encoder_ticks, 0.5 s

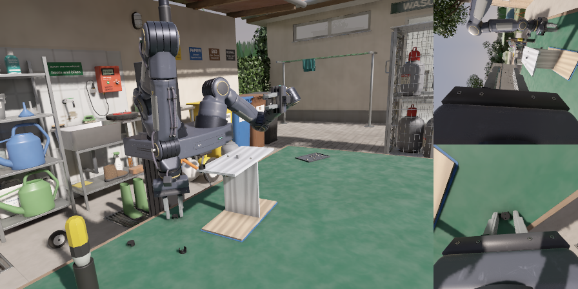R joints 19 52 -24 126 -16 -8 26, 276 -340 18, 0 0 -100, -66 -75 0, 32. L joints 72 107 101 113 135 -63 -148, 402 94 335, 1 -100 0, 0 0 -100, 32. Torso joints 596. Base. Camera 929 -908 436, -61 76 -23, 79 61 -7
2262,2643,1776,3486,1862,1962,2341,32,2864,3261,3198,3330,3584,1337,359,32,596,0,0,2048

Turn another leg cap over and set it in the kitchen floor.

2261,2643,1775,3487,1863,1963,2341,0,2864,3261,3198,3330,3584,1337,359,32,595,0,0,2048
